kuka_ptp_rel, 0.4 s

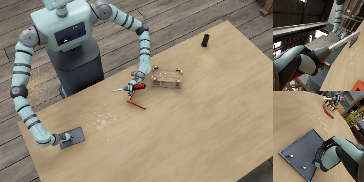R joints 64 50 -60 46 142 -81 -66, 585 -297 18, 0 -1 -100, 11 99 -1, 0, tips 15 34 90, 17 45 91, 6 38 54. L joints 30 52 -36 94 -27 29 52, 544 153 109, 56 -58 -59, -17 62 -77, 0, tips 12 -35 102, 17 -39 103, 4 -34 101. Torso joints 218. Base. Camera 1260 -231 1492, -44 27 -86, 51 86 0

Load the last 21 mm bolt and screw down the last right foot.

R: PTP_REL {A1 0.09, A2 0.53, A3 0.05, A4 0.99, A5 -0.08, A6 0.02, A7 0.67}
R: GRIP(0.2)
L: PTP_REL {A1 -0.03, A2 0.02, A3 0.02, A4 0.05, A5 0.00, A6 -0.02, A7 0.00}
